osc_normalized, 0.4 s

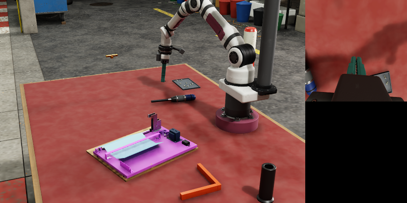R 132 -480 816, 7 -6 -100, -36 -93 3, 2. Camera 795 1218 1456, -31 -87 -38, -94 34 -2

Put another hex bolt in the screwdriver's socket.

[0.415, 0.345, 0.020, -0.059, -0.084, 0.162, 1.00]
